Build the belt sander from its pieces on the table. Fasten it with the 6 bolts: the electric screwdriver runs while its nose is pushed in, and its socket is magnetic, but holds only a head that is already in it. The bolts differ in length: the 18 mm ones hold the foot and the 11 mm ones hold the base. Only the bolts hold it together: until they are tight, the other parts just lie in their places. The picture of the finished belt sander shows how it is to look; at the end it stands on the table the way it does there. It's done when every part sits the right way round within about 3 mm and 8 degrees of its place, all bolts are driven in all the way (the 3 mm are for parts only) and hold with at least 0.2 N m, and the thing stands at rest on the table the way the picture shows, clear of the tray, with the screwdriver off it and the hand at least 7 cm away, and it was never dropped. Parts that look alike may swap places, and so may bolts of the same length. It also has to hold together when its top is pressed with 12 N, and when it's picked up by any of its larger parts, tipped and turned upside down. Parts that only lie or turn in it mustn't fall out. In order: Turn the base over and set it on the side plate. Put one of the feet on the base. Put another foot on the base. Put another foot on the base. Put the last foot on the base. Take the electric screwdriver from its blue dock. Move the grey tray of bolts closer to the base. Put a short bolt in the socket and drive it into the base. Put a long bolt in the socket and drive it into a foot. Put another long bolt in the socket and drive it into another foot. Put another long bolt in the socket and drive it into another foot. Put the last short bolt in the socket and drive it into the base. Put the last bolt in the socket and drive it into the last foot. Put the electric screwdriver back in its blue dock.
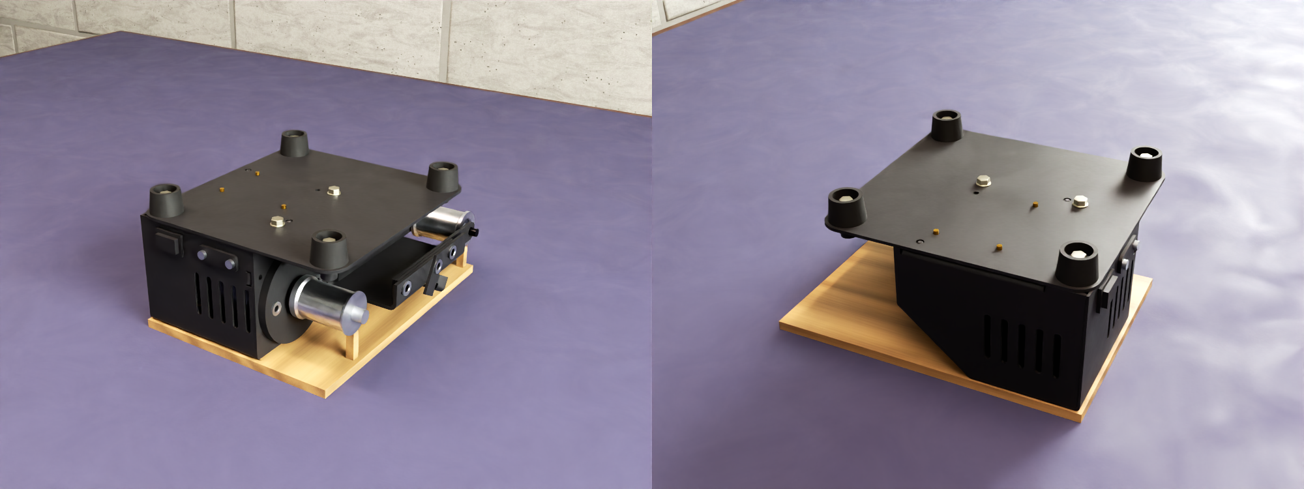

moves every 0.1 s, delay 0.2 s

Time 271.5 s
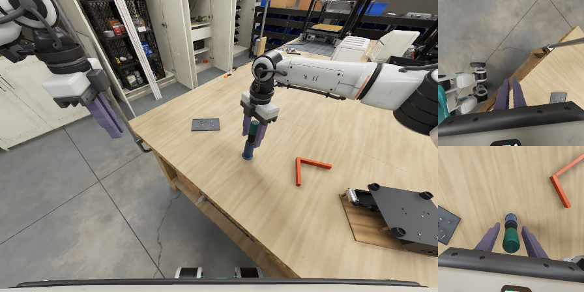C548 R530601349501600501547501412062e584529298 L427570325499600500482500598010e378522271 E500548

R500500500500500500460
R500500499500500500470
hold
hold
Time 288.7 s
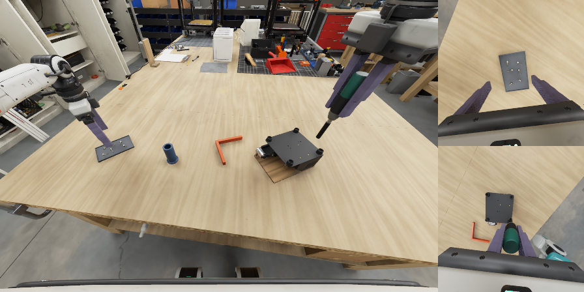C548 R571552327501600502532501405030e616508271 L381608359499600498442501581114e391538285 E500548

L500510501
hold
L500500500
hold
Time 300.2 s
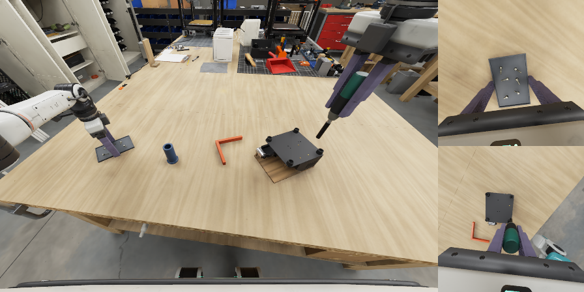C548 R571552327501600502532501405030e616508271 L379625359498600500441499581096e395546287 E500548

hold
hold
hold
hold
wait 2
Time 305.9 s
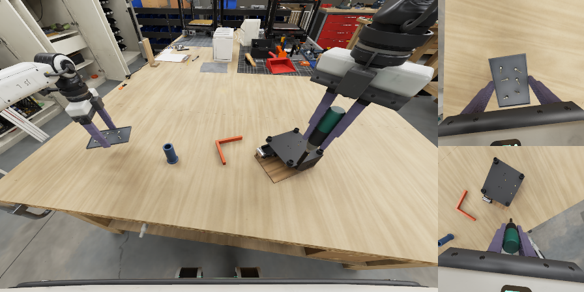C548 R555562310500600502567501426030e618512270 L391602354498600500484500599096e384535279 E500548

L525485489500526500500
L525489488500527500500
L525491489500528499500
L525494488499528499500
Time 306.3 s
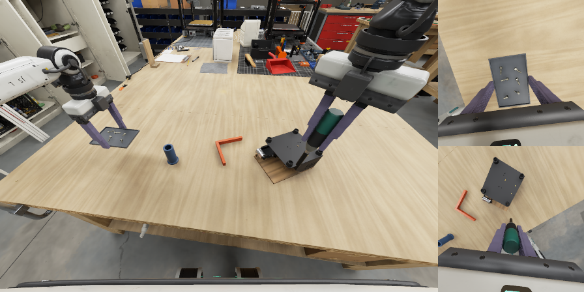C548 R555563310500600502567501426030e618512270 L401598349498600501524499597096e382533276 E500548

L525494488500528500500
L525495488500528500500
R500499499 L524496488500527500500
L524498488500526500500
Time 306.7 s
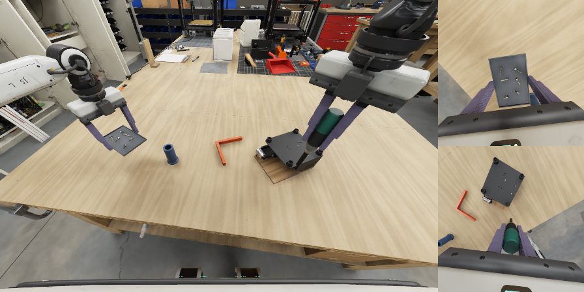C548 R555563310500600502567501425030e618512270 L412596344499600501564500577096e381533275 E500548

L524498488500526499500e501497501
L524496487499527499500
L524495487500527500500
L524496487500526500500
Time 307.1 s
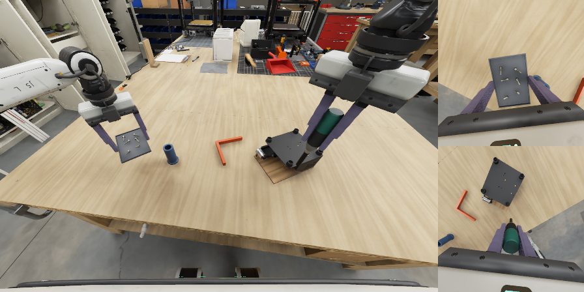C548 R555563310500600502567501425030e618512270 L422596338500600501589499545096e381532276 E500548

L523497488500526500500
L523497489500527500500
L523497488500527500500
L523498487500527500500
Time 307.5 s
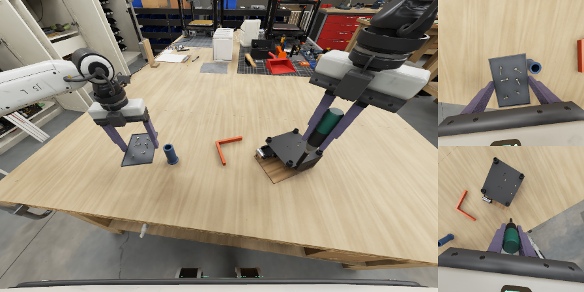C548 R555562310500600502567501425030e618512270 L432596333500600501600500505096e383533277 E500548

L523499487500527500500
L524499488500526500500e507497507
L525498488499526500500
L524499488499527500500
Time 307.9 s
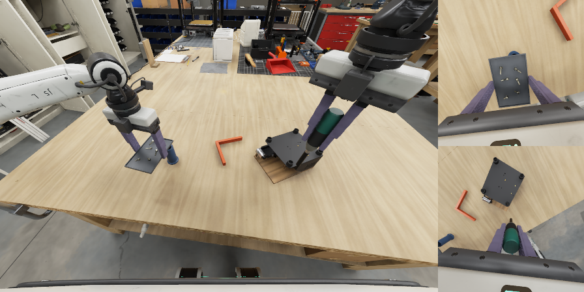C548 R555563310500600502567501426030e618512270 L443598328501600501593500464096e385533280 E500548

L524500487500527499500
L524500487500528499500
L525501487500528500500
L525504488500527500500
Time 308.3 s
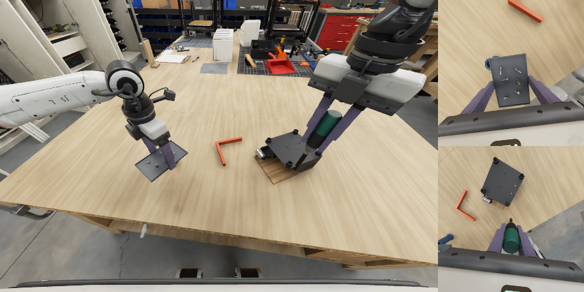C548 R555564310500600502567501425030e618513270 L453599322502600500570499428096e389534284 E500548

L524506487500527500500e513501510
L523508487500527500500
L523510488500526499500
L523513488500525500500
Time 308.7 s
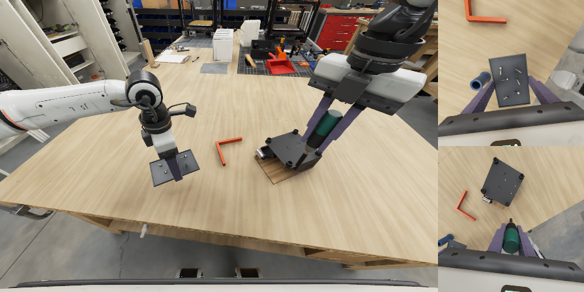C548 R555564310500600502567501425030e618513270 L465604317501600499529499404096e395536288 E500548

L522514489500525500500
L522513489500524500500
L521514489500523500500
L518515492500519500500
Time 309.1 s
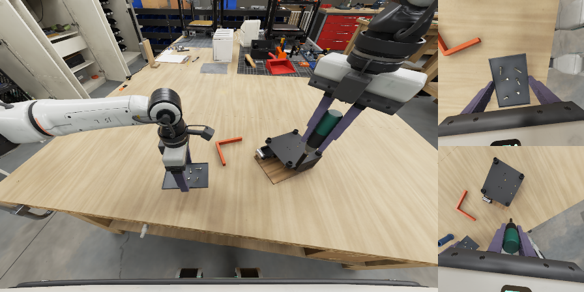C548 R555564310500600502567501425030e618512270 L473610312501600499495499400096e402539292 E500548

L513514494500513499500
L507515497500507499500
L503516498500503500500e504506502
L500516499
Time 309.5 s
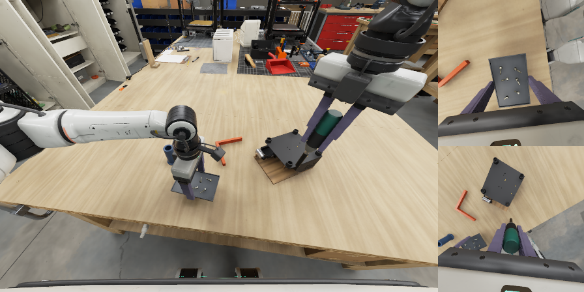C548 R555564310500600502567501426030e618512270 L479618310501600499474499404096e407544294 E500548

L500514500
L500510500500500500500
L500507499
L500503500
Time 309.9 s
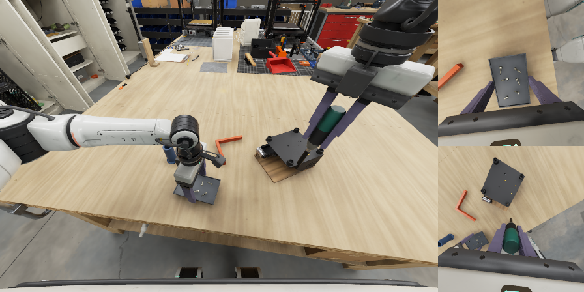C548 R555561310500600502567501425030e618512270 L479624310501600498473499404096e408545294 E500548

L500503500500501500516
hold
hold
L499501499500500500500
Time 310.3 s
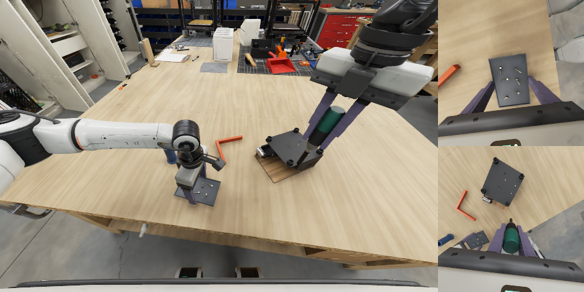C548 R555561310500600502567501426030e618512270 L480625310501600499472499404104e408546294 E500548

hold
hold
hold
hold
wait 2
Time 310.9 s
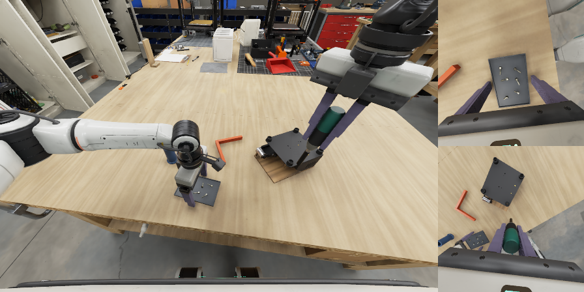C548 R555561310500600502567501425030e618512270 L479625310501600499472499404112e407546294 E500548

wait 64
L500497501
L500491501500500500460
L500486501500501500460
L499486501500503500460
L499489501500509500500
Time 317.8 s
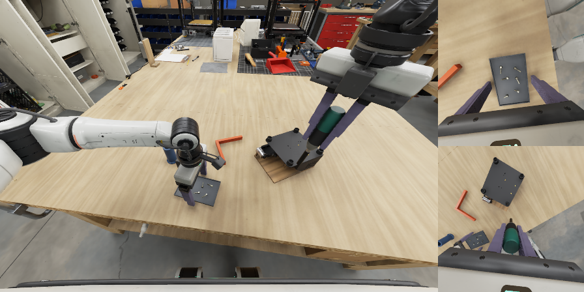C548 R555561310500600502567501425030e618512270 L479622310501600499472499404112e407544294 E500548

L498493500500516500460
L497496500500525500460
L496497501500533500460
L496499501500534500460
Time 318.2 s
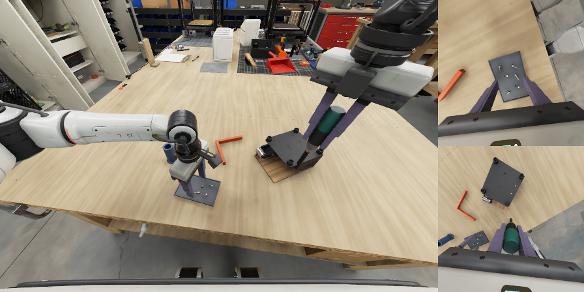C548 R555561310500600502567501425030e618512270 L478618310501600498449499414064e406542294 E500548

L497500500500531500468
L497500500500530501500
L497500500500529501500e499494500
L497500500500529500500
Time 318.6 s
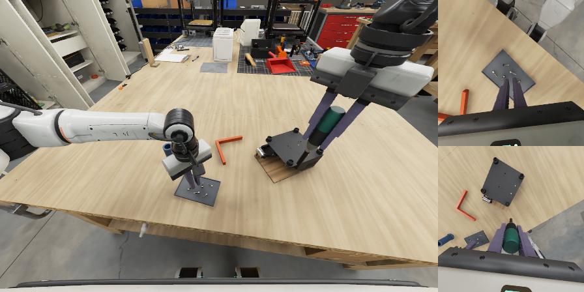C548 R555561310500600502567501425030e618512270 L477618311500600498415499448010e405541294 E500548

L497499500500529500500
L497500500500529500500
L497500501500528500500
L497500501500528500500
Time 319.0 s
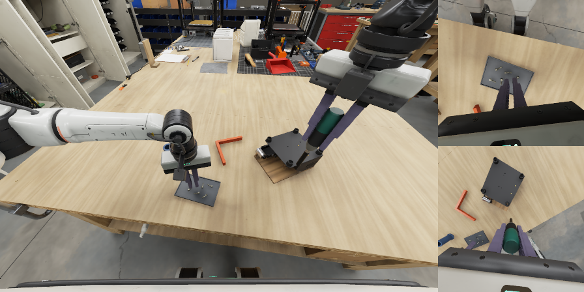C548 R555562310500600502567501425030e618512270 L476619311499600498401499490010e404540293 E500548

L496500500500529500500
L496500500500529500500
L497499500500529500500
L498499500500525501500
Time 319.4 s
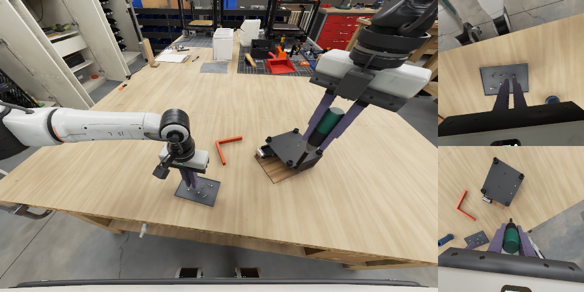C548 R555562310500600502567501425030e618512270 L474619311499600499406499533010e403539293 E500548

L498500500500519501500
L499500500500512500500
hold
L500500500
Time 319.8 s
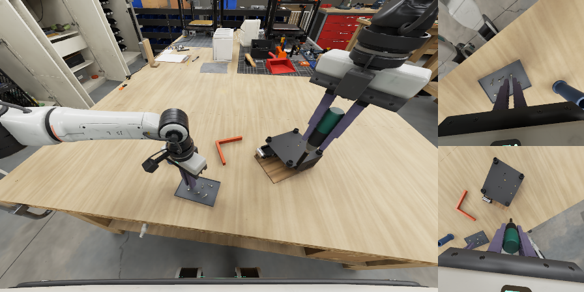C548 R555562310500600502567501425030e618512270 L474618311498600499420499559010e402539292 E500548

hold
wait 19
L500501500
L500503500
L500505500
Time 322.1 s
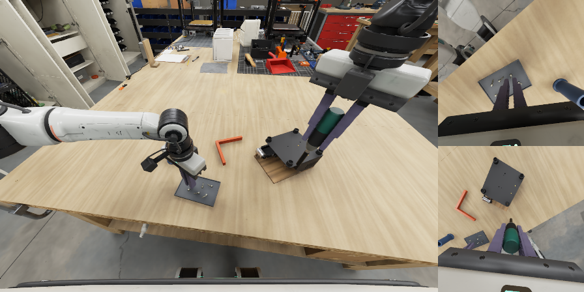C548 R555562310500600502567501425030e618512270 L474619311498600499420499560010e402539292 E500548

L500506500
L500506500
L500505500
L500505500
